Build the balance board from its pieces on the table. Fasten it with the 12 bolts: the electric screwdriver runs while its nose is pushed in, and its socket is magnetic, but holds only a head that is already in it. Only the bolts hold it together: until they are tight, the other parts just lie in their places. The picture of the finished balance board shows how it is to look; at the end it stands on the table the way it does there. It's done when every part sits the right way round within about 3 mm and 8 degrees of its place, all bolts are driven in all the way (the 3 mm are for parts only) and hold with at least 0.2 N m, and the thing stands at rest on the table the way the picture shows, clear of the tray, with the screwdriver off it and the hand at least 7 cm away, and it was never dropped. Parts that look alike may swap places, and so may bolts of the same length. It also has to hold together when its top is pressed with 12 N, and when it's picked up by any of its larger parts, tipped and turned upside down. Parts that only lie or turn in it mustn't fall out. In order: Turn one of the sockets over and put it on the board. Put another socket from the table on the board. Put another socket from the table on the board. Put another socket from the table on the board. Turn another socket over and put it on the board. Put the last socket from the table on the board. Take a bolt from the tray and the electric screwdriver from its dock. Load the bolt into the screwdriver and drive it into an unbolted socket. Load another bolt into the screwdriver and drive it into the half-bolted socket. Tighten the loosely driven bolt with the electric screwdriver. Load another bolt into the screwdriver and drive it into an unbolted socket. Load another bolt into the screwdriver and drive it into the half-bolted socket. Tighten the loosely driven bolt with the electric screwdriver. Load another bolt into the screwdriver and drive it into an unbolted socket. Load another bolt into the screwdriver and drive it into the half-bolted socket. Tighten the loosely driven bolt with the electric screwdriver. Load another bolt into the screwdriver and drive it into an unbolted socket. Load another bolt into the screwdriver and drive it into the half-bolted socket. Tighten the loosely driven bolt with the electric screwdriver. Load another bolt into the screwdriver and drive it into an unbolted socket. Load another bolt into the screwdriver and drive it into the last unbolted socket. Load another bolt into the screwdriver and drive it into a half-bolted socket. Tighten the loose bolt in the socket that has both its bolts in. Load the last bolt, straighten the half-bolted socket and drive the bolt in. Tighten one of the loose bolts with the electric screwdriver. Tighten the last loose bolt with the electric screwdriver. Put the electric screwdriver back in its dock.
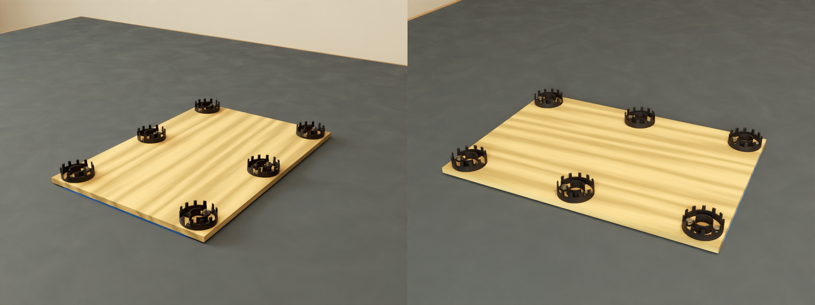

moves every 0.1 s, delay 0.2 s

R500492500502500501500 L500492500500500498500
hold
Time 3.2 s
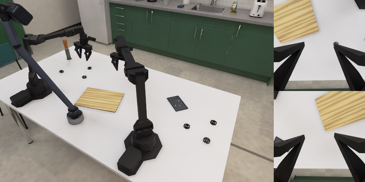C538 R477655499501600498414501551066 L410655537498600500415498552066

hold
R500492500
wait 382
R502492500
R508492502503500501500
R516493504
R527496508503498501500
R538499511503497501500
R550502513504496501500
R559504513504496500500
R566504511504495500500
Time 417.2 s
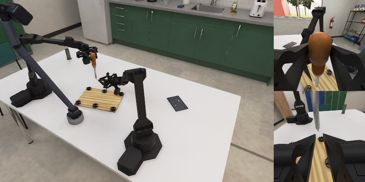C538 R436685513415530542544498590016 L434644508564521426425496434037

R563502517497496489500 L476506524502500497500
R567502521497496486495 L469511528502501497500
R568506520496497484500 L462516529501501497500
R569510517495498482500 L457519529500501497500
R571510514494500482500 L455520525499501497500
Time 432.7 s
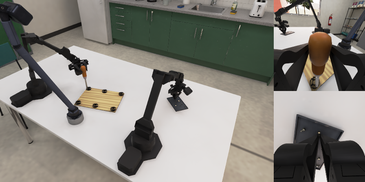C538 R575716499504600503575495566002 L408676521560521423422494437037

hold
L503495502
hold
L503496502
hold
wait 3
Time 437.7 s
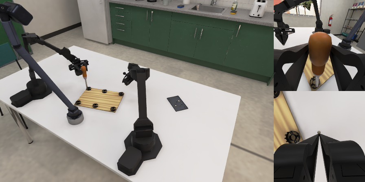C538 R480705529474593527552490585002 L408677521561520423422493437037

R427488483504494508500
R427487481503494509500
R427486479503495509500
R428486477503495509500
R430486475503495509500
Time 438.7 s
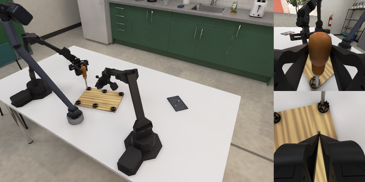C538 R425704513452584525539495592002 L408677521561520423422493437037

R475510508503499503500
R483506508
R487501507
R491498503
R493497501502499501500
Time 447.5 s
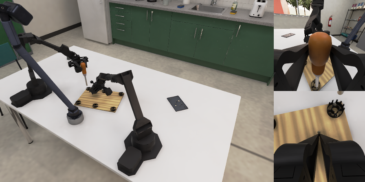C538 R417712512450583524538496592002 L410669521561520423422494437037

R511458489499495513500 L535446487498513495500
R512460486498495517500 L539439484498516495500
R511461486499495522500 L539435479499517495500
R510460488501497525500 L537433475499519495500
R510458493504500527500 L531436471500519495500
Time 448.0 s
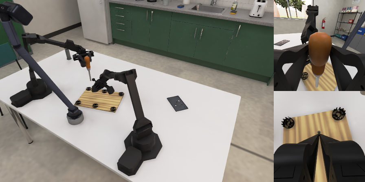C538 R420703506437576516530505595002 L423652517548517414413493451037

R511455500506503527500 L524443468501519496500
R514453507509506526500 L517453469502517496500
R518453512511508525500 L511466474503514497500
R521454516514511523500 L506479482502510497500
R523456518515513520500 L502493493
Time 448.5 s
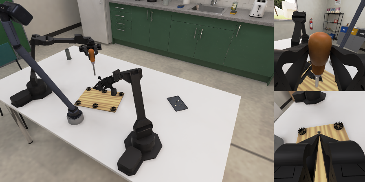C538 R424695504418554519527508596002 L432637507528517406405494470037

R520462519514513517500 L499500500500503498500
R512472519511512513500 L498501503
R503479518508510509500 L497499503
R494481516506507507500
R489484514
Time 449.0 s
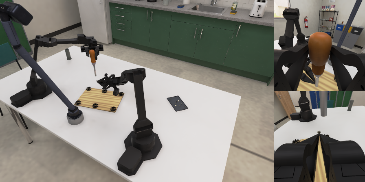C538 R431685511413530540541499591002 L433638505521519404403494477037

R486486510503502503500
R487487508
hold
hold
hold
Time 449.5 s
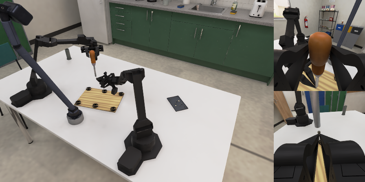C538 R429684514414527544545499589002 L433639505521519404403493477037

hold
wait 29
L499493501
L499495502
L499497503
L498498503
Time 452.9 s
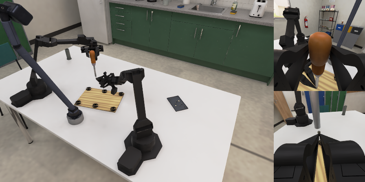C538 R428684514414527544545499589002 L433639505521519404403493477037

L498498502
L498497501
L499496500
L500495500
L500494500
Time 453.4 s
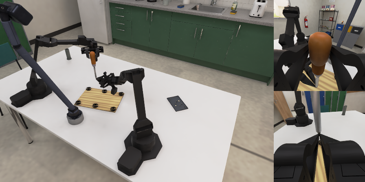C538 R428684515414527544545499589002 L433641506521519404403493478037

L500494499
hold
L499494499
hold
hold
hold
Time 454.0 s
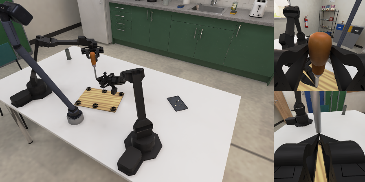C538 R428684515414528544545499589002 L433642506521519404403494477037

hold
hold
hold
hold
hold
hold
hold
hold
hold
L499492500
L498492500
hold
L498491501
L497491501
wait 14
L499490500
L501487498
L502484497
L500483498
L497483499
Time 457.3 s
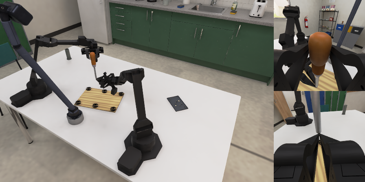C538 R428685515414528544545499589002 L433642506521519404403493477037

hold
L496485499
L496487499
L497488499
L497489498
hold
L497489498
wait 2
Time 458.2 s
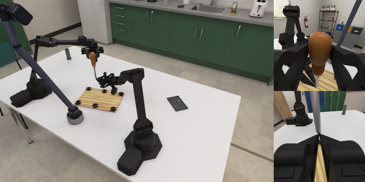C538 R428684515414528544545499589002 L433642506521519404403492477037

L498489498
hold
hold
hold
hold
hold
hold
hold
hold
hold
hold
hold
L497489499
L497490500
L497490501
L497491501
L497492502
L497492503
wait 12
L498492503
L498493504
L498494505
hold
L498495504
hold
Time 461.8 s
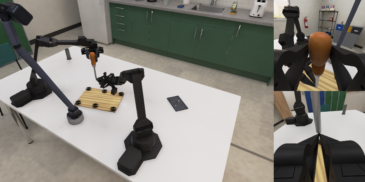C538 R428685515415528544545499589002 L432642506521519404403493478037

L498495504
L498494504
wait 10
L498492503500497498500
L498490502500495497500
L498489502501491496500
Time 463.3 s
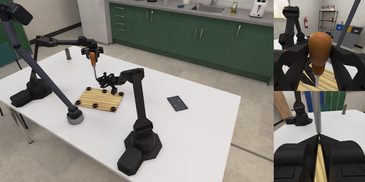C538 R428685515415528544545499589002 L432643506521518404403494478037

L498488501501487496500
L499488500501483495500
L500488499501480495500
L500489498501479495500
L500487498501478495500
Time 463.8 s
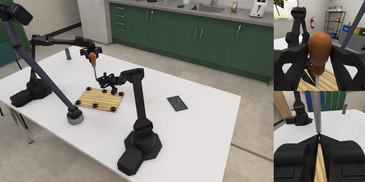C538 R428685515415528544545499589002 L433644507537519409408494461037

L499487498501478495500
L499487499501478495500
L499487499501478495500
L499487499500478495500
L499487499500478495500
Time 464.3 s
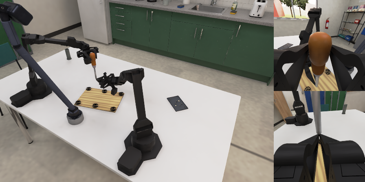C538 R428685515415529544545499589001 L434644508560519423422496438037

L500487500500478495500
L499487499501478495500
L499486499501478495500
L498486499500479495500
L497486499500480496500
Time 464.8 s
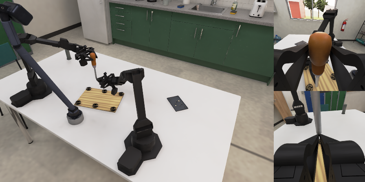C538 R429685515415529544546499589001 L435643509581518445444498417037

L496487499499483497500
R494483500503499503500 L495488498499487498500
L495489498499491498500
hold
hold
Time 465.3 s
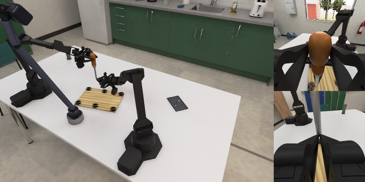C538 R429685515415529544545499589001 L435643510593517467466500406037

L496489497
hold
hold
hold
hold
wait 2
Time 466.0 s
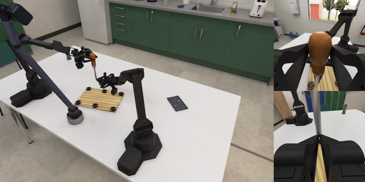C538 R428685515415529544545499589001 L435643511594518470469500405037

hold
hold
hold
hold
hold
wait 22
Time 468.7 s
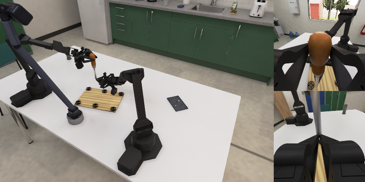C538 R428685514414528543545500589001 L435644510594518470469500405037

hold
hold
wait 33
R498484503503500503515
hold
hold
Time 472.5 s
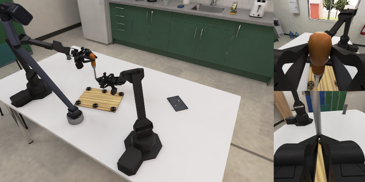C538 R428685514414528543545500589002 L435644510594518470469500405037

R498484503
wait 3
R502485502
R506484500504500501500
R514485497
R523487495
R534486496502500500500 L499489500500501497500
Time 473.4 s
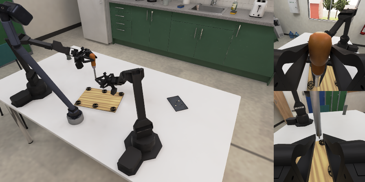C538 R428685514414528543545500590016 L435644510594518469469500405037

R544487499499500499503 L500494502501503497500
R553488504496500497500 L500500506502505497500
R559489509494500495500 L500506511503508497500
R564496512492501493495 L495513516503512498500
R567503513489501490500 L489519519503517498500
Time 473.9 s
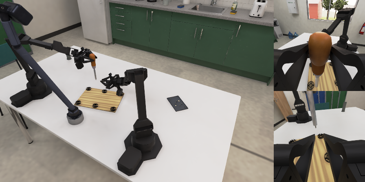C538 R440686512415531541544502590019 L435644510593518467466501406037

R571506514488503488500 L481525520502520499500
R574507513487504486500 L474528521500522500500
R576508511487506486500 L468529519498522502500
R576508510487507485500 L464528516496521503500
R575509508487508485500 L465526511496518502500
